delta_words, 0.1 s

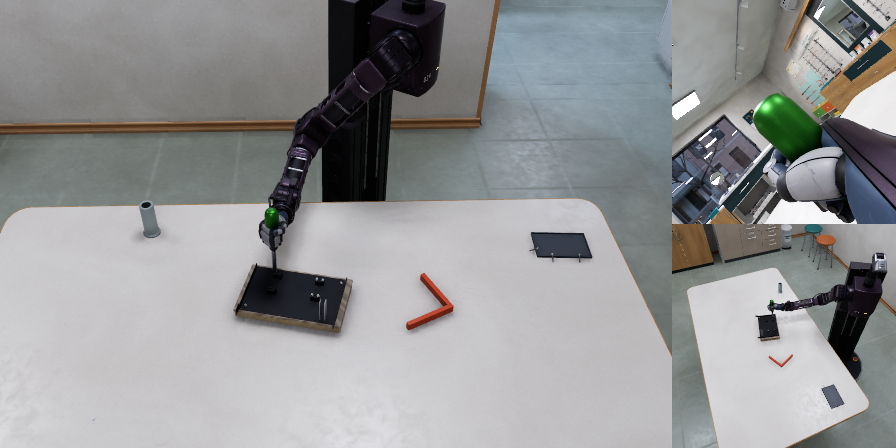R -116 1130 1222, 49 -8 -87, -87 -13 -48, 0, tips 30 54 86, 17 31 58, 5 29 58, -7 26 54, -18 25 52. Base. Camera 1328, 0 66 75, 100 -1 0

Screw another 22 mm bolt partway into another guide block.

R down 2 tipaway 0t499502498i501508488m500511492r499510492l501508486 B500500500
